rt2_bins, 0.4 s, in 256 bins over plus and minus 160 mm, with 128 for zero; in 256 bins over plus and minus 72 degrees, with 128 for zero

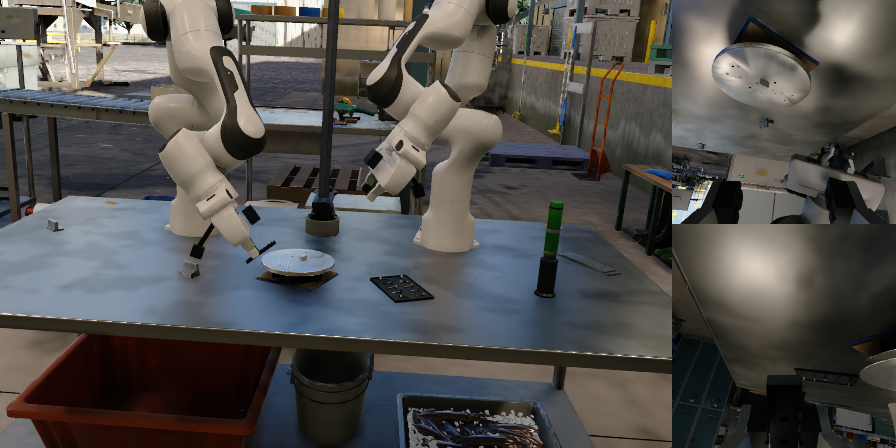R 585 -96 882, 3 61 -79, -97 -18 -18, 16. L 417 137 985, 5 -58 -81, 97 22 -10, 49. Camera 1883 150 1309, -96 -6 -27, -7 100 4

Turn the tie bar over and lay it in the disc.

0 116 151 169 173 162 111 254 194 98 142 70 143 133 129
